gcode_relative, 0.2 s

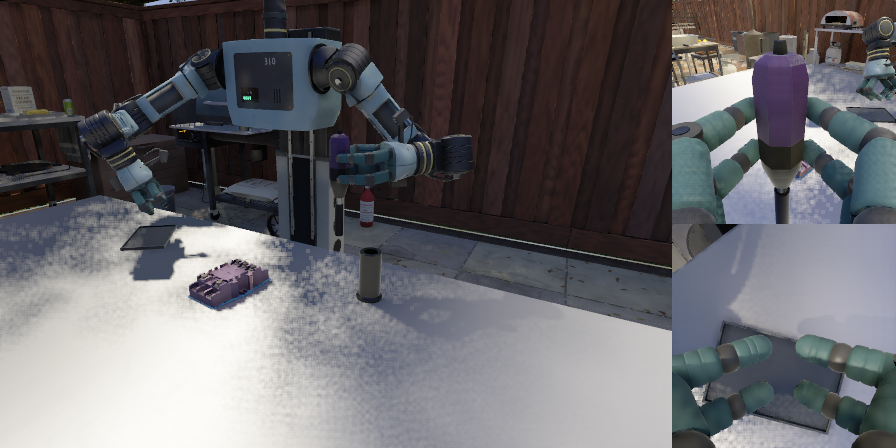R 408 -94 68, -35 25 -90, 58 81 0, 14, tips 19 -15 109, 19 15 109, -19 15 109, -19 -15 109. L 384 393 230, 68 -74 -6, -74 -68 0, 27, tips 20 19 130, 19 -23 131, -19 -23 131, -19 20 130. Base. Camera 998 734 375, -82 -47 -34, -50 87 1

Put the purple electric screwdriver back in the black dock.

T1 G91 G1 X0.0 Y0.0 Z0.0 A0.0 B0.0 C0.0 S13.7
T2 G91 G1 X-13.5 Y30.1 Z3.9 A0.1 B0.1 C7.1 S12.2
